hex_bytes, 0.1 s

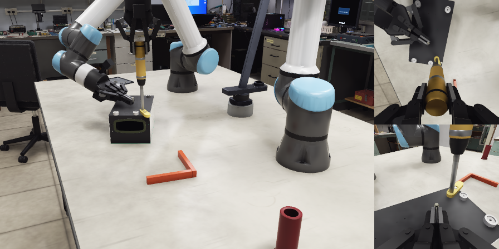R -198 350 1125, 85 36 -39, -42 0 -91, 2. L -139 166 1062, 0 100 0, 98 0 20, 30. Camera 471, 0 36 93, 100 -1 0

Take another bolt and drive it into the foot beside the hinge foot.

800800800800800800FFF800800800800800800FF0
